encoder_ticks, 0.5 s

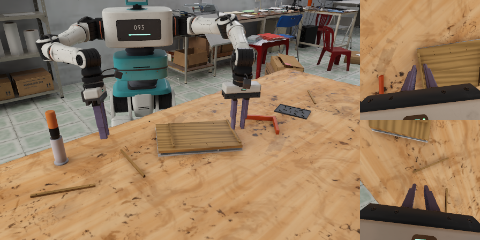R joints 85 25 -82 66 -100 81 -46, 632 -157 90, 20 9 -98, 98 -9 19, 27. L joints 99 28 -121 44 -65 78 9, 623 332 76, 0 0 -100, -5 -100 0, 24. Torso joints 287. Base. Camera 1519 -37 580, -88 15 -45, 17 99 0
3012,2337,1114,2796,911,2969,1528,27,3179,2367,669,2550,1312,2936,2145,24,287,0,0,2048

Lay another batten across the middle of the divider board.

2960,2313,1137,2828,824,2867,2059,31,3184,2367,670,2550,1312,2943,2146,24,287,0,0,2048
